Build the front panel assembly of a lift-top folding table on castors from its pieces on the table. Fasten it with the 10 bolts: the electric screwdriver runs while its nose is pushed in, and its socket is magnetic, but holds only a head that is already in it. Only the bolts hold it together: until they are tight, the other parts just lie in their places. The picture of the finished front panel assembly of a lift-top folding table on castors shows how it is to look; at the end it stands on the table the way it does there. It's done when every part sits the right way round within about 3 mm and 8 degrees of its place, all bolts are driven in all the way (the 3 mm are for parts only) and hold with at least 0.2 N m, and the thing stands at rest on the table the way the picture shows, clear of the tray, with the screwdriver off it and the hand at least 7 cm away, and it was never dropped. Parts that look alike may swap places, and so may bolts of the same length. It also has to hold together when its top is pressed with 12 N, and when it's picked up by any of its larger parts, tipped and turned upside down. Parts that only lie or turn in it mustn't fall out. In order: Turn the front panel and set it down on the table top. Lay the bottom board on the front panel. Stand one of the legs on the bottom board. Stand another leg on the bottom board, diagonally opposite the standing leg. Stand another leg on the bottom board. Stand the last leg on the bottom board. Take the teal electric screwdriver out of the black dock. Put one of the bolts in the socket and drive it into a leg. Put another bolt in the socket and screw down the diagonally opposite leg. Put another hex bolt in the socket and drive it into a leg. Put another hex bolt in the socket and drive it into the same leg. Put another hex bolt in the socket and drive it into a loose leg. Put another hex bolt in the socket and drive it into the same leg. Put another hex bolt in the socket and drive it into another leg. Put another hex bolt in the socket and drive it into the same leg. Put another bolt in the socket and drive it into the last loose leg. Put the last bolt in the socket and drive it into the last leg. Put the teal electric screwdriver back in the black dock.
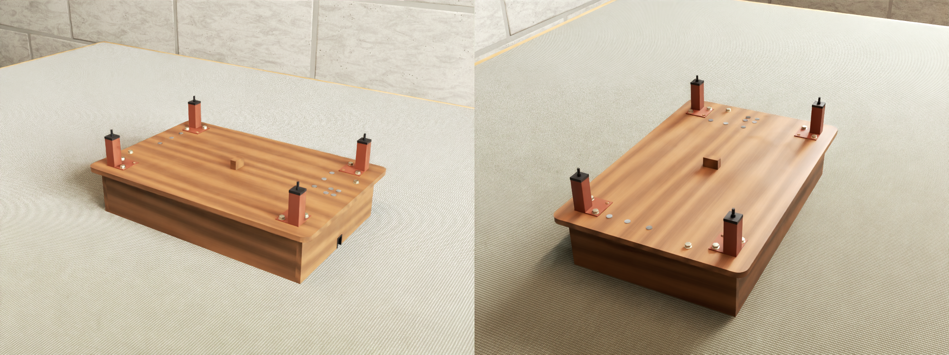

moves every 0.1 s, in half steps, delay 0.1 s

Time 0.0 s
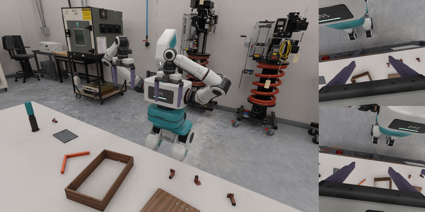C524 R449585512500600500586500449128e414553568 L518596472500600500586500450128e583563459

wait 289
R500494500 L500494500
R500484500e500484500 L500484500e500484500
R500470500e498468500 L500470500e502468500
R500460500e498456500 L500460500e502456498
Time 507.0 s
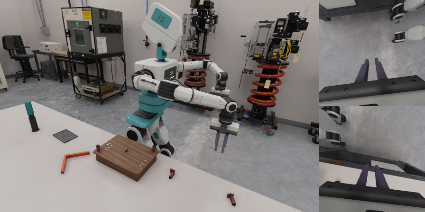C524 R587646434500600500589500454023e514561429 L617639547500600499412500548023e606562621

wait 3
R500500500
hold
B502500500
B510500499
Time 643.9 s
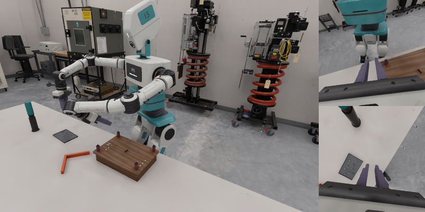C524 R338644534500600500523500597023e369561601 L428635483551564558575500434023e468583439

R498500530500506498500 L487500515500506500500 B500500438
R500500526500504498500 L491500513500506500500 B500500433
R502500524500504500500 L491500511 B500500429
R502500522500504500500 L493500511500504502500 B500500425
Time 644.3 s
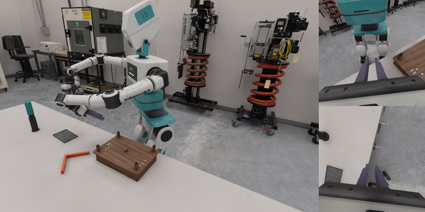C524 R339644575500600499547500588023e386561637 L412635503565564542555500416023e436583455

R504500520500504500500 L495500510500504502500 B500500422
R505500518 L495500510 B500500420
R505500514502502500500 L497500508500502500500 B500500419
R503500508 L498500506 B500500418
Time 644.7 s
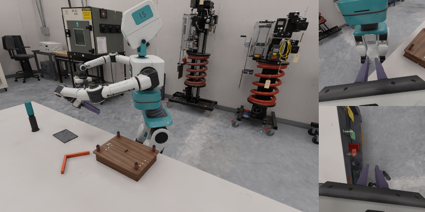C524 R350644614500600499569501573023e411561662 L401635526573564524531500405023e413583474

R502500506500502500500 L498500504500502500500 B500500417
B500500417
B500500419
R498498496 L502500498 B500500421
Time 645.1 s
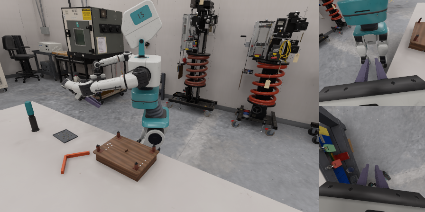C524 R367644645500600499584501555023e434561676 L397635547577564506508500400023e399583492

R496500494 L500500494500498502500 B500500424
R493500493500498498500 L499500492 B500500427
R491500491500496498500 L499500492500496500500 B500500430
R487500489 L499500490e497494484 B500500435
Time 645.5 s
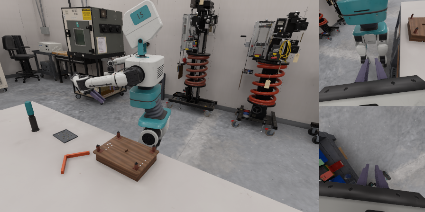C524 R391644671500600499594500534023e463561685 L397635568576564488485500401023e387583514

R485500487500496500500 L497500488500496500500 B500500440
R481500486 L497500486500496500500 B500500445
R479500486502496500500 L497500484500494500500 B500500451
R477500486502494500500 L495500484500494500500 B500500458
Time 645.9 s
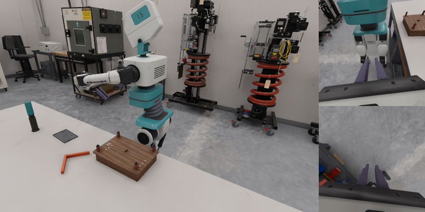C524 R413644687500600499599500517023e488561687 L402635585573564475468500405023e378582533

R475500484500494500500 L493500483500494500500 B500500465
R473500484500494500500 L493500483500494500500 B500500472
R470500482500494500500 L492500481500494500500 B500500479
R469500485500494500500 L492500479500494500500 B500500486
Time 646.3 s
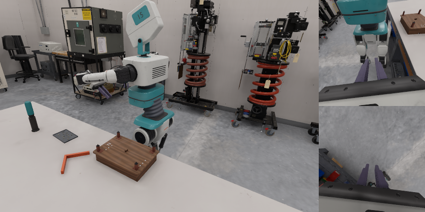C524 R420644691500600500599500512023e494562686 L403635590571564472463500407023e375582537

R468500483500494500500 L492500479500494500500
R470500482500494500500 L492502481500494500500
R475500486500494500500 L493502485500494498500
R485500493 L497500490
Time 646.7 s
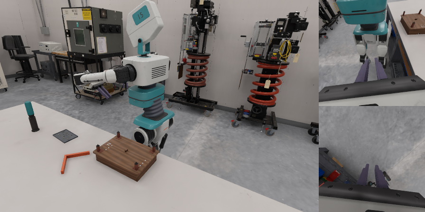C524 R417644689500600499599500514023e490562684 L402635587572564473465499406023e373582533

R494500497 L500498496
hold
hold
hold
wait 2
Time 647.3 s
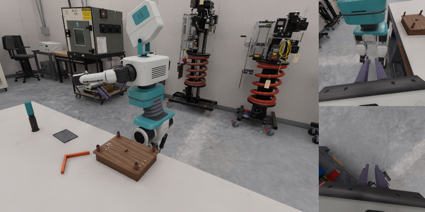C524 R415644688500600499599500516023e488562683 L402635586573564474467500406023e372582532

R500500500
hold
B501500500
B510500501
R498500500 B525500501
R494504500 L496502500 B540500502
B550500503
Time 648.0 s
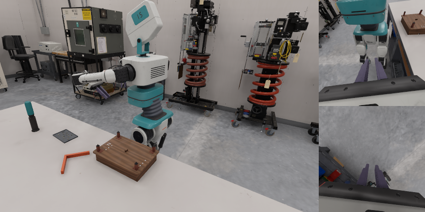C524 R411643690500600500599500516023e484562686 L399635588572564474467500406023e368582534

R496502498 L498502498 B554500503
L500500498 B553500503
B547500502
B535500502
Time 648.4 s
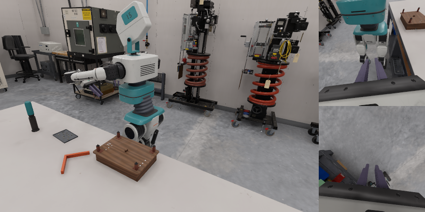C524 R390644702500600499599500517023e464562698 L379635601573564475468500405023e350582546

R504498500 L502498500 B520500501
R506496500 L504498500
R506496502 L504498502
R504498502
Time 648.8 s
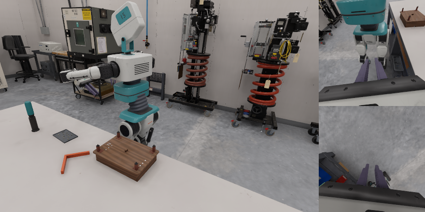C524 R382644708501600499599500517023e455562704 L370635606573564475468500405023e342582552

hold
hold
hold
hold
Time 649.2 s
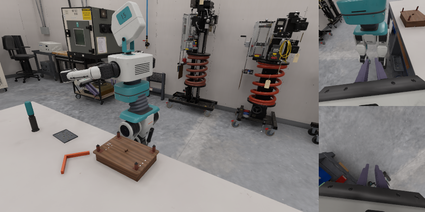C524 R382644708500600499599500517023e456562704 L371635606573564475468500405023e342582552

hold
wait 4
R496500498 L500500498 B500500506
R485500491500496500500 L497500490500496500500 B500500519
R468500479500492500500 L492500479500492500500 B500500528
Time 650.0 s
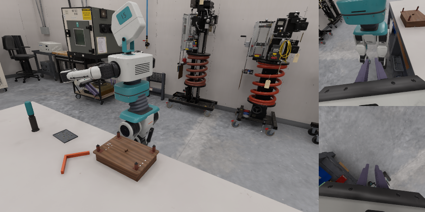C524 R378644706500600499598500520023e451562704 L370635604574564477471499404023e342582548

R468500477 L492500477 B500500524
R494500495 L498500494
R522500518500504500500 L505500518500504500500
R532500525500506500500 L508500523500508500500
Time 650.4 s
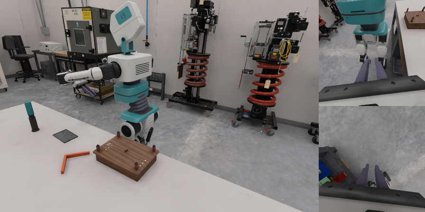C524 R369644700501600500596499527023e442563701 L368635597575564483478500403023e343583539

R521500514500504500500 L505500516
hold
hold
R500500502
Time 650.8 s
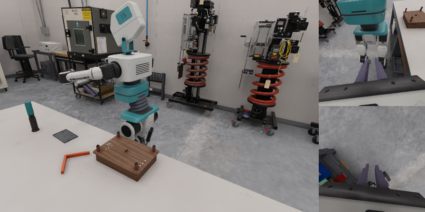C524 R373644703501600500597499524023e447562704 L369635600575564480474500403023e344583544

R502500502500502500500
hold
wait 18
L498500498
L491498491500498504500
